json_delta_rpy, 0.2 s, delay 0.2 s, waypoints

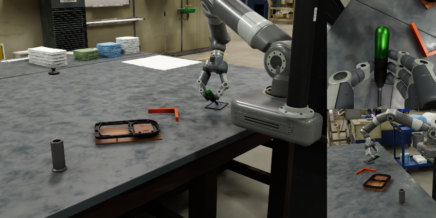R 548 -220 86, -23 45 -86, 90 44 -1, 24, tips 0 -26 175, 30 21 178, 0 22 178, -30 22 178. Base. Camera -533 1065 542, 70 -64 -30, -68 -73 -1

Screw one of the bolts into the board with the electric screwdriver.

{"arm": {"position": {"x": 8.7, "y": -11.0, "z": 0.0}, "rotation": {"roll": 0.1, "pitch": 0.0, "yaw": 0.0}, "grip": 0.06, "thumb": {"thumb_x": 0.0, "thumb_y": 22.1, "thumb_z": -8.2}, "index": {"index_x": 0.0, "index_y": -11.8, "index_z": -4.2}, "middle": {"middle_x": 0.0, "middle_y": -11.1, "middle_z": -4.3}, "ring": {"ring_x": 0.0, "ring_y": -13.7, "ring_z": -4.8}}, "base": {"forward": 0.1, "left": 0.0, "turn_left": 0.0}}
